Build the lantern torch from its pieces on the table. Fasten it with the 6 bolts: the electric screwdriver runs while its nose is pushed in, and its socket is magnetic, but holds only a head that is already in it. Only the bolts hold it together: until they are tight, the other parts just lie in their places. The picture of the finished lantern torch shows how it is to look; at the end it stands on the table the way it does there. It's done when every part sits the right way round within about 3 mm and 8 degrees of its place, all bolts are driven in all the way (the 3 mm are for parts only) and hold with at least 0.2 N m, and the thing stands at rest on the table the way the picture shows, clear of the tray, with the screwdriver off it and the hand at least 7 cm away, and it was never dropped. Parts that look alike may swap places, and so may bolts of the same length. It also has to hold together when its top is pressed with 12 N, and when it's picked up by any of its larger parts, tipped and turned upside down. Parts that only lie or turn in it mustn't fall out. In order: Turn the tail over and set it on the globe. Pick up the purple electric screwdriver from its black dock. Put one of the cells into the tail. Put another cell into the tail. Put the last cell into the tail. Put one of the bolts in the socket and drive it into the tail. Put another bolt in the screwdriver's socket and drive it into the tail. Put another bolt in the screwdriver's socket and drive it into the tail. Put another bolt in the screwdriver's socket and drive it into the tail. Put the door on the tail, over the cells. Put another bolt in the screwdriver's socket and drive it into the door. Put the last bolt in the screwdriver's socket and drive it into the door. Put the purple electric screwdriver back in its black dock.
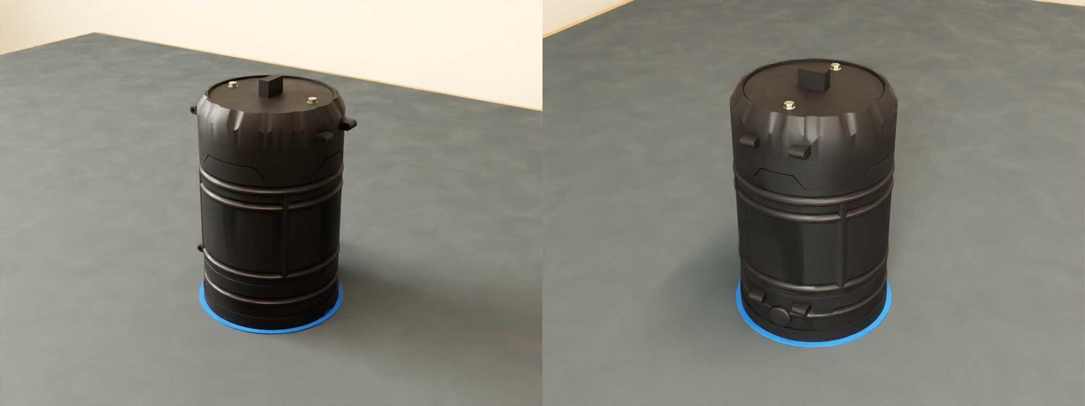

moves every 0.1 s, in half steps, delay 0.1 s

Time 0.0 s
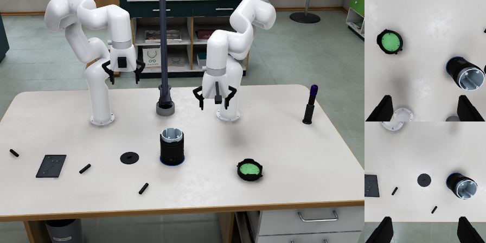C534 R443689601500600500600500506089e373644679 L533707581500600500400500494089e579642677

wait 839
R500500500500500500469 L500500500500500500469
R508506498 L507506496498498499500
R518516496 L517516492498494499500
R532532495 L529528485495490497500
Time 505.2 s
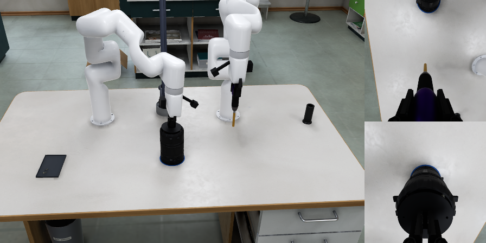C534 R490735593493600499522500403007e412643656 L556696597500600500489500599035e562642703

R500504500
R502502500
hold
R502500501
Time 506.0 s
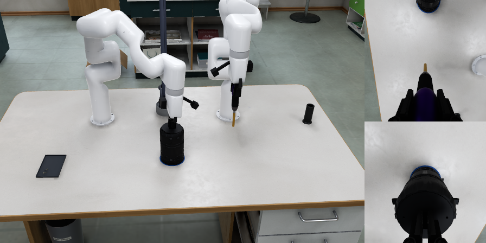C534 R490736594493600499522501403007e413643656 L556696597500600500489500599035e562642703

R500504500501500494500
R500502500501500494500
R500502500502500493500
R500502500501500494500
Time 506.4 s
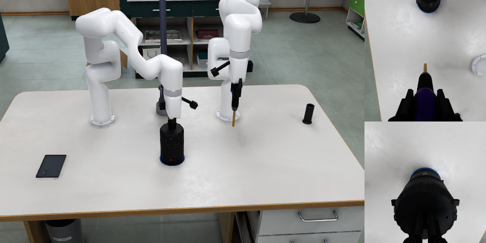C534 R490737593498600500522500403007e411643657 L556696597500600500489500599035e562642703

R500500500501500496500
R500500500
hold
hold
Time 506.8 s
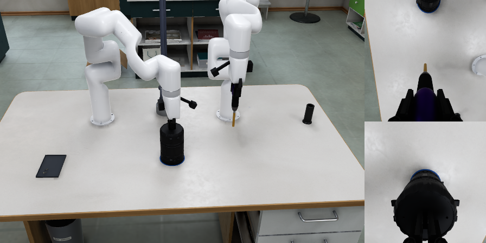C534 R490737593500600500522500403007e411642657 L556696597500600500489500599035e562642703

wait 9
R500502500500500500514
R500502500500500500511
hold
hold
R498500500
hold
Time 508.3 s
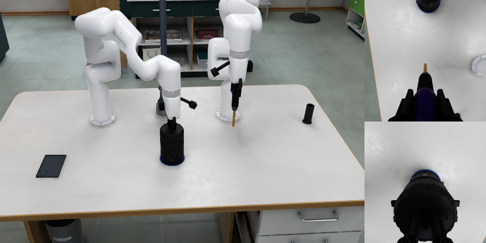C534 R490737594500600500522500403018e411642657 L556696597500600500490500599035e562642703

hold
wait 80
R500496500
R500486500
R500470498
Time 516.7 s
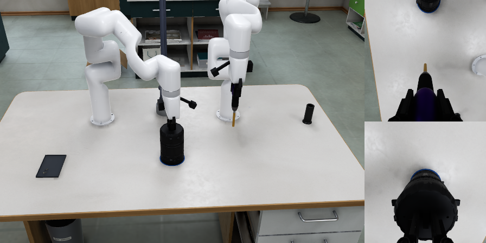C534 R490736594500600500522501403018e411642658 L556696597500600500489500599035e562642703

R495452497
R483446496500500500503
R449460492500498500503
R417484487500496500503
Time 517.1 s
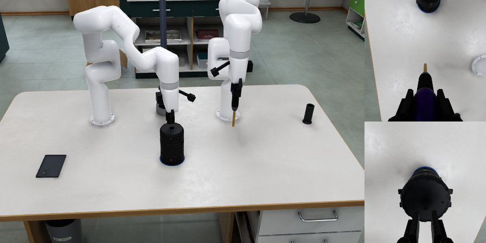C534 R485726593500600500523500403021e408641663 L556696597500600500490500599035e562642703

R401508482502494500494
R400518485500492500500
R395526484500492500500
R398530485500492500500
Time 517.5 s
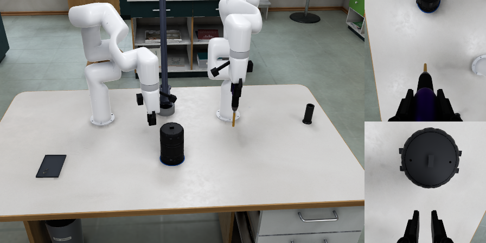C534 R461730589500600500529500404015e402640672 L556696597500600500489500599035e562642703

R398532485500492502500
R400530487500492502500
R400530485500492500500
R402532484500492500500
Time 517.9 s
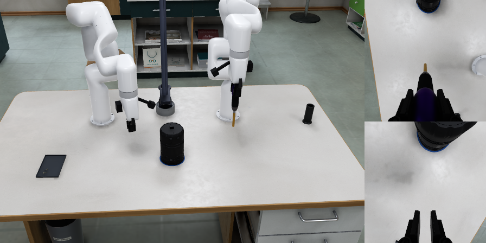C534 R442736586500600500534500406016e399640677 L556696597500600500490500599035e562642703

R400532485498492500500
R398534485500492500500
R396534488500492500500
R398534487500492500500
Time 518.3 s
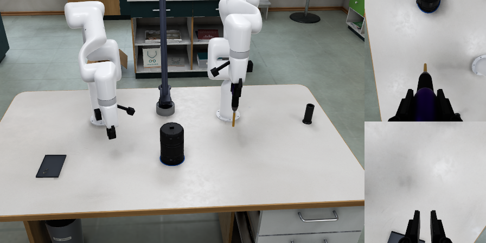C534 R420743583500600501540500408016e397640678 L556696597500600500489500599035e562642703

R402532486499492502500
R400536485499492502500
R402536486498490500500
R400534487500492500500
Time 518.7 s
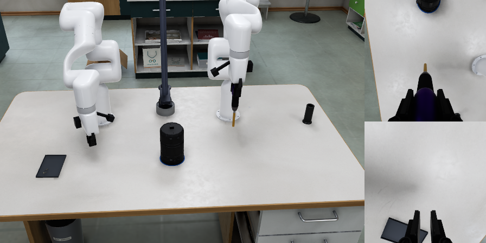C534 R399750580500600500546500411016e396640673 L556696597500600500490500599035e562642703

R402532486500492500500
R397532483499492502500
R400532485499492502500
R410526486498492500500
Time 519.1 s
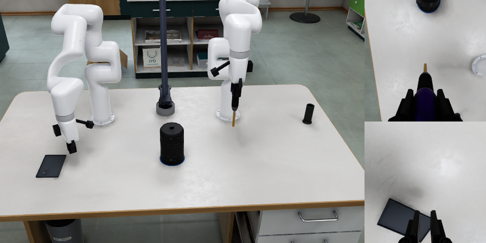C534 R379757577500600500551500414016e395640665 L556696597500600500489500599035e562642703

R423522488500494500500
R438516490500496500500
R453512493498496500500
R459510493
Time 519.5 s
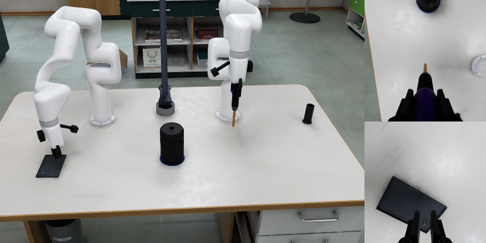C534 R364761575500600500554500416016e393641657 L556696597500600500490500599035e562642703

R472508494500498502500
R477506497500498502500
R481504498
R487504497
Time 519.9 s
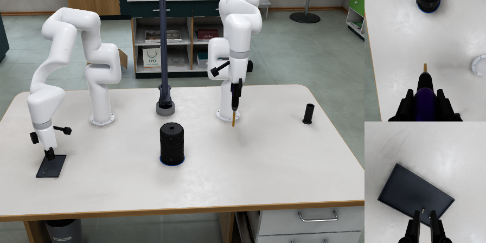C534 R359763574499600500556500417016e393642654 L556696597500600500489500599035e562642703

R491504498500498500500
R491502498
R493502498
R494502499
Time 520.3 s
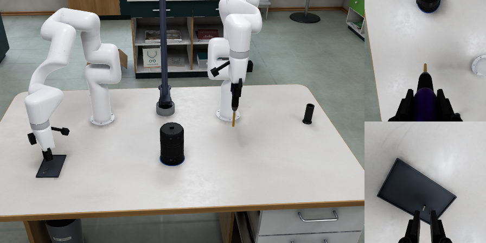C534 R357763574500600500556500417016e392642653 L556696597500600500489500599035e562642703

hold
hold
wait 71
R500500500500500500493
R496506499499506504500
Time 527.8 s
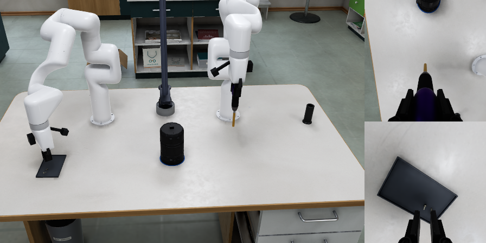C534 R357763574499600500556500417016e392642653 L556696597500600500489500599035e562642703

R486514495496512511500
R480522493492518518500
R472524488489524521500
R476524487489524521500
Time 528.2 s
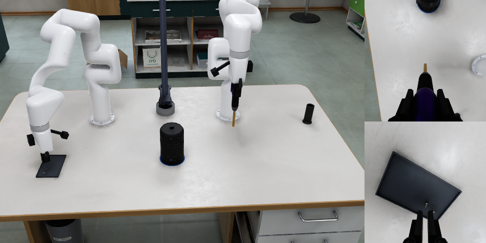C534 R354766572490599497547502412007e392643650 L556696597500600500490500599035e562642703

R481524490490520519500
R490520494491512513500
R493518498494508508500
R498514499497504505500
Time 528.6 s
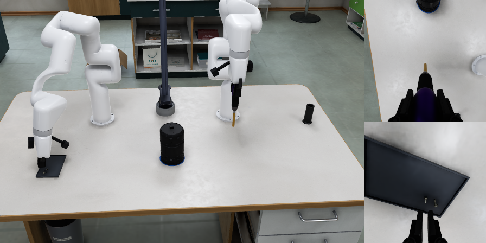C534 R350771571478597492536500407007e393645646 L556696597500600500490500599035e562642703

R500512500
R499510502
R500508500
R500506500
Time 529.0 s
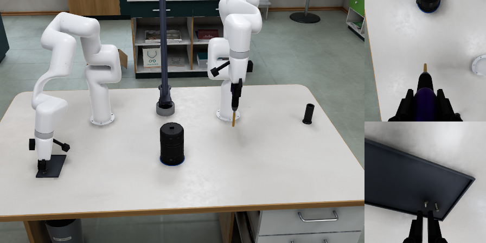C534 R350773571477597492534500406007e393645644 L556696597500600500489500599035e562642703

R500504500
R498502500
R500502500
hold
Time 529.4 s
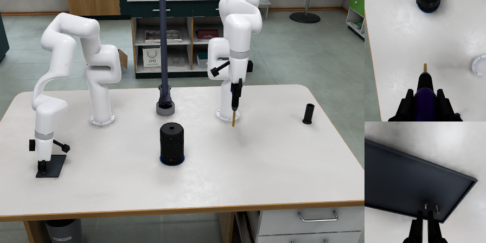C534 R350774571477597492535500406007e393646644 L556696597500600500489500599035e562642703

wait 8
R500502500
R500506500
R500508500
R500506500
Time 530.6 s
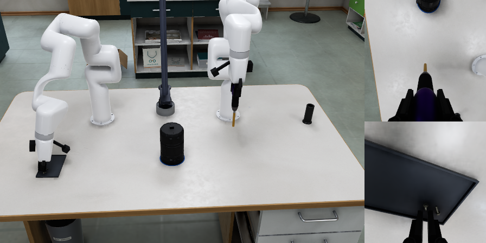C534 R350775571477597492535500406007e393646643 L556696597500600500489500599035e562642703

R500504500
R500504500
R500506500
R500506500
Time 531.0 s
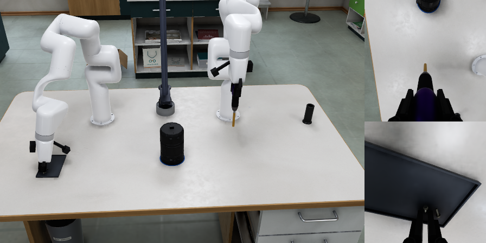C534 R350776571477597492535500406007e393646642 L556696597500600500489500599035e562642703

R500500500
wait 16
R500502500500500500495
hold
hold
hold
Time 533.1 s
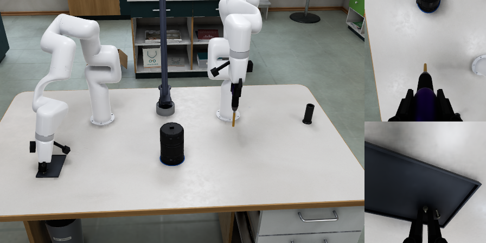C534 R350776570477597492535500406004e393646642 L556696597500600500489500599035e562642703

hold
hold
hold
hold
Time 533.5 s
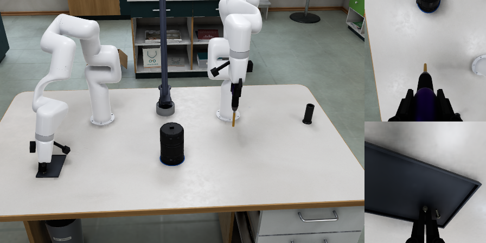C534 R350776570477597492535500406002e393646642 L556696597500600500489500599035e562642703

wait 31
R500490500 L490494500500504500500
R500476500 L478488501500512500500
R500454498 L460480503500520500500
R502438500 L444474507500528500500
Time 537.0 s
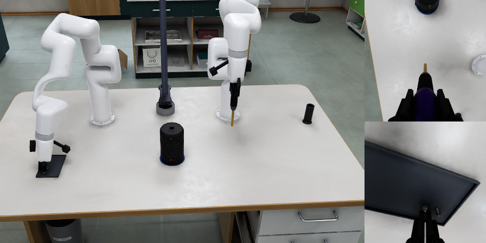C534 R350773571477597492535500406002e393645646 L553695597500600500495500600035e562642702

R517428502504500493500 L426470507500538500500
R538424505511498485500 L414468508500544500500
R563428507517496475500 L404468511500548500500
R585442513522496470500 L404468511500550500500
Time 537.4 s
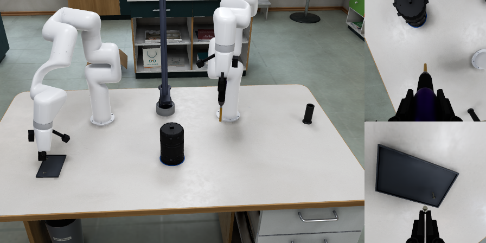C534 R355758572484599495535502407002e393641659 L536689599500600500524500597035e562642700

R600456515523494466500 L401474509500550500500
R606464514522494464500 L398476510500550500500
R607472516524494461500 L396478512500550500500
R607478516522494464500 L402482511500548500500
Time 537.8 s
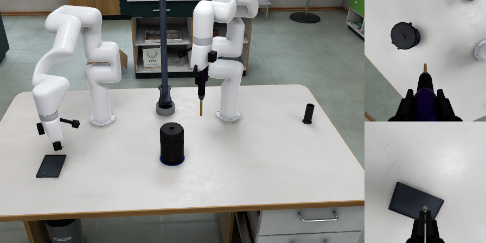C534 R376749575507599510540507409002e394641661 L515683601501600500558500582035e561640693

R607482516520494464500 L399486510500550502500
R607482518520494462500 L397488508500550502500
R605484518520494462500 L401492509500548500500
R607484520519494460500 L402494511500548500500
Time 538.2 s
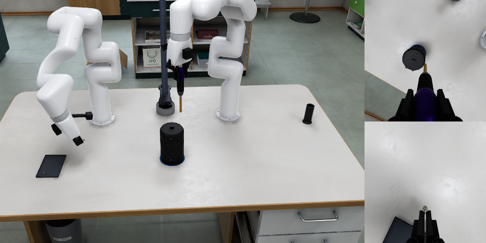C534 R397745579531592525546509411002e396641657 L494681603500600500583500556035e557640682

R610486521519494460500 L414498510500542500500
R608486522519496460500 L432502506500534500500
R609486527519496460500 L444502505500528502500
R604486529517498461500 L454502507500522502500
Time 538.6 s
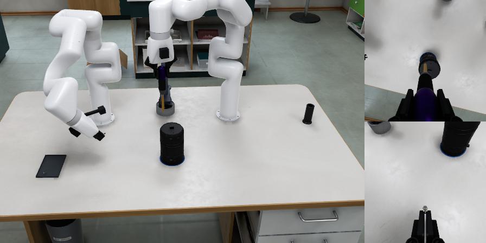C534 R420742583552576538551507415002e398643652 L477681605501600500596499529035e552641673

R606486532515498461500 L467502502500516500500
R605486537517498461500 L474502502500512500500
R598486538516498463500 L482498502498508500500
R589488538513498468500 L486498501498506500500
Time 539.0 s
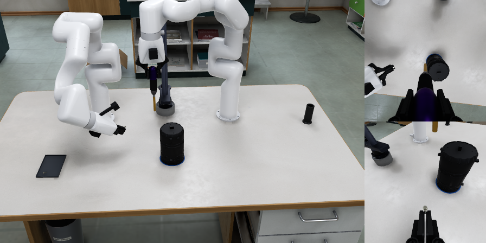C534 R441738590569555547554503416002e400644648 L470681605500600500598500519035e550642670

R574488536509500477500 L488500503500506500500
R559490533505500486500 L492500500500504500500
R545492526 L492500502500504500500
R536496522 L494498501
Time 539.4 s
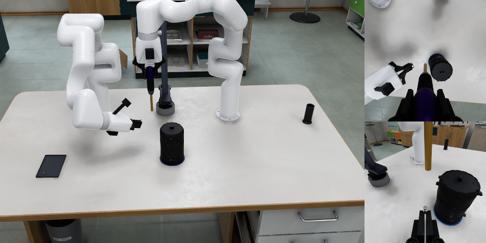C534 R456736598575542550556500417002e401643649 L468682605500600500599500515035e549642669

R527498516
R520496516 L500498498
R517496512500500498500
R512498507
